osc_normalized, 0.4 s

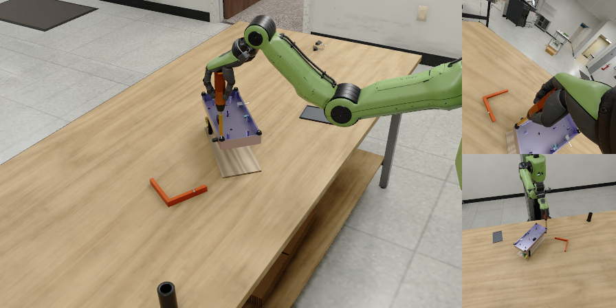R 718 -241 298, 6 2 -100, 97 -25 5, 20, tips 15 29 124, 23 63 125, 8 66 125, -10 43 56. Base. Camera 384 894 937, 21 -79 -58, -97 -24 -4

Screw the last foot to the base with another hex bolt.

[0.000, 0.000, 0.000, 0.000, 0.000, 0.000, 0.90, 0.009, 0.002, -0.001, 0.000, 0.000, 0.000, -0.006, 0.005, 0.005, 0.000, 0.000, 0.000, 0.000, 0.000, 0.000]
